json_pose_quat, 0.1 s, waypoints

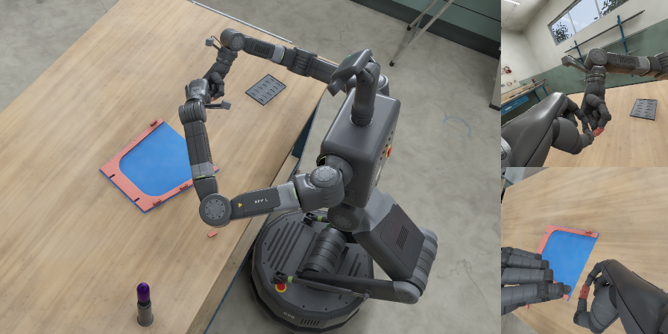R 546 3 166, -53 73 -42, 71 12 -69, 14, tips 17 27 106, 18 67 107, 6 45 62, -10 43 56, -22 41 51. L 554 27 212, -2 -54 -84, -54 71 -44, 7, tips 15 -31 125, 15 -63 125, 7 -44 74, -10 -40 66, -21 -39 60. Base. Camera -2 1227 1631, 17 -57 -80, -89 -44 12
{"right": {"position": [0.546, 0.003, 0.166], "rotation": [0.537, -0.662, -0.523, -0.021], "gripper": 0.014, "thumb": [0.017, 0.027, 0.106], "index": [0.018, 0.067, 0.107], "middle": [0.006, 0.045, 0.062], "ring": [-0.010, 0.043, 0.056], "little": [-0.022, 0.041, 0.051]}, "left": {"position": [0.554, 0.027, 0.212], "rotation": [0.089, 0.270, -0.921, 0.266], "gripper": 0.007, "thumb": [0.015, -0.031, 0.125], "index": [0.015, -0.063, 0.125], "middle": [0.007, -0.044, 0.074], "ring": [-0.010, -0.040, 0.066], "little": [-0.021, -0.039, 0.060]}, "base": [0.000, 0.000, 0.000]}

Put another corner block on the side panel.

{"right": {"rotation": [0.533, -0.660, -0.529, -0.022], "gripper": 0.000, "thumb": [0.018, 0.033, 0.104], "index": [0.018, 0.062, 0.106], "ring": [-0.010, 0.044, 0.056], "little": [-0.021, 0.041, 0.051]}, "left": {"position": [0.552, 0.019, 0.200], "rotation": [0.091, 0.270, -0.921, 0.265], "gripper": 0.008, "little": [-0.021, -0.039, 0.059]}}
